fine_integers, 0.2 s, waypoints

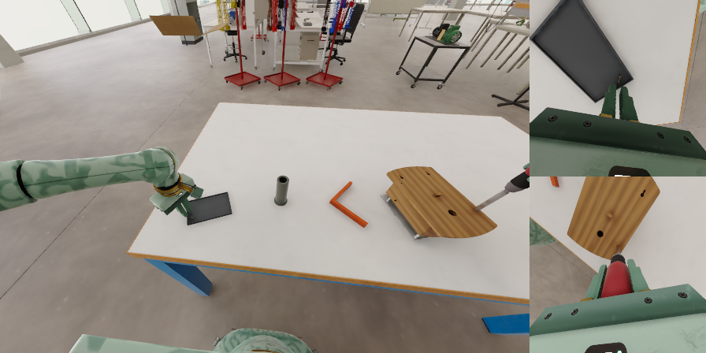R 496 -554 1019, 2 2 -100, 86 -51 1, 35. L 452 290 797, 0 0 -100, -90 43 0, 8. Base. Head 6 48. Camera 176 8 1295, 67 6 -74, 10 -100 0
49551,-55416,101896,-27249,-15560,-440,3479,45177,29037,79729,16720,-26597,-62,791,0,0,0,961,8329

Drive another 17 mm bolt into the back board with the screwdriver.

49566,-55440,101475,-27072,-15660,-337,2484,45249,29017,79697,16718,-26594,-81,1791,-1,28,0,960,8329
